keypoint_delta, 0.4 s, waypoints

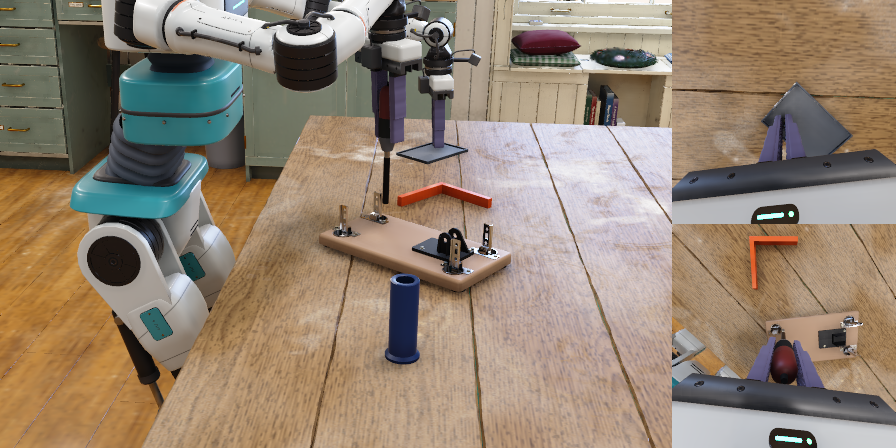R 98 428 1534, 5 100 3, 56 0 -83, 32. L 249 603 2083, 5 100 1, 8 0 -100, 7. Base. Camera 619, 0 36 93, 100 -1 0

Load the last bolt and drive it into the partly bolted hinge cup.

R500499500518500474481500527 L509502500489501492488501509 B500500500
